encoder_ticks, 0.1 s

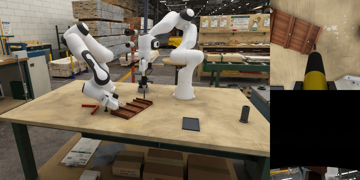R joints -29 46 49 135 50 34 32, 426 -69 40, -34 79 -51, -92 -40 -1, 0. L joints 8 -40 53 159 39 55 -62, 251 65 231, 0 0 -100, -100 0 0, 36. Camera 1548 340 538, -92 -25 -31, -25 97 -2
1714,2573,2607,3589,2611,2434,2412,0,2134,1595,2651,3858,2489,2670,1344,36

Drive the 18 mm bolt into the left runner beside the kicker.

1719,2583,2598,3583,2606,2439,2415,0,2127,1593,2658,3858,2496,2672,1339,28
